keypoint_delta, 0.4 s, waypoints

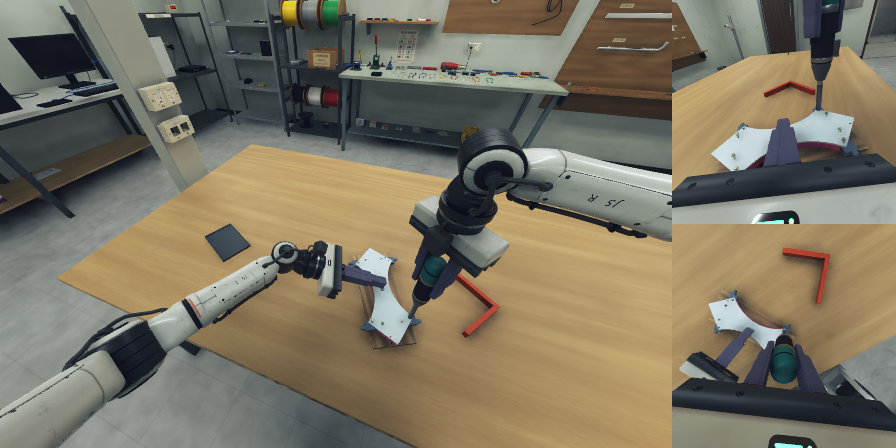R 180 386 237, 1 100 0, 50 -1 -86, 36. L 117 519 320, 93 36 -3, -3 0 -100, 0. Base. Head 0 44. Camera 579, 0 69 72, 100 0 0

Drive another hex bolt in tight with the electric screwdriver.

R501507499518500470482501533 L500504500498504501498504501 B500500500
